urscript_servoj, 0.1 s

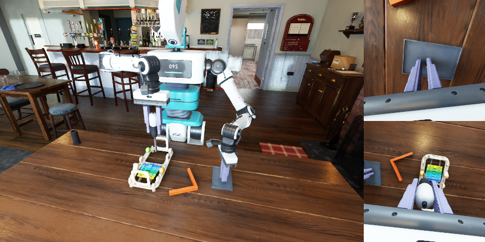R joints 101 5 -92 67 101 -93 63, 511 8 290, -1 0 -100, -1 -100 0, 34. L joints 21 37 -23 95 42 -100 129, 439 319 22, 0 0 -100, -96 -29 0, 13. Torso joints 409. Base. Camera 1101 245 644, -88 -18 -45, -20 98 1
servoj([1.7587, 0.0882, -1.6101, 1.1722, 1.7575, -1.6233, 1.0958]) # right
rq_move(187) # right
servoj([0.3648, 0.6399, -0.4093, 1.6657, 0.7244, -1.7485, 2.2572]) # left
rq_move(229) # left
set_torso([0.409])
set_base([0.000, 0.000, 0.0000])

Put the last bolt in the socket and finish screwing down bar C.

servoj([1.7595, 0.0883, -1.6094, 1.1726, 1.7580, -1.6244, 1.0964]) # right
rq_move(206) # right
servoj([0.3389, 0.6290, -0.3599, 1.6868, 0.7068, -1.7771, 2.3953]) # left
rq_move(223) # left
